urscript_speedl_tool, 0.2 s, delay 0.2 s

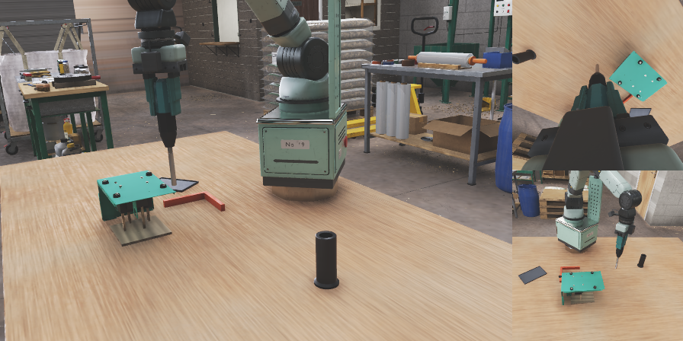R -191 152 969, 1 100 0, -97 1 25, 34. Camera 479, -2 29 96, 100 5 0

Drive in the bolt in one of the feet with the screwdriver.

speedl(in_tool([-0.023, 0.219, -0.053, -0.02, -0.03, 0.42]), a=5)
rq_move(191)
